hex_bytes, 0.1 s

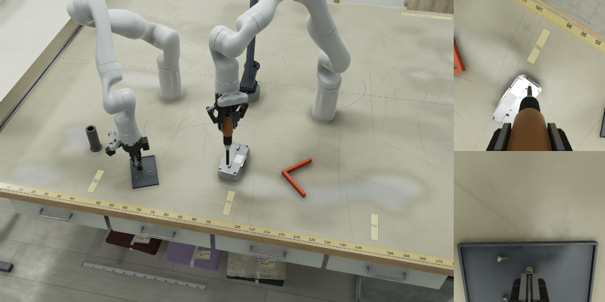R -334 1285 1168, 6 100 2, -19 0 98, 2. L -8 1047 1130, 0 100 0, -96 0 -27, 36. Camera 1328, -1 72 69, 100 1 0

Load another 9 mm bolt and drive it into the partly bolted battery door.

7C68227877DA764979FFF800800800800800800FE8
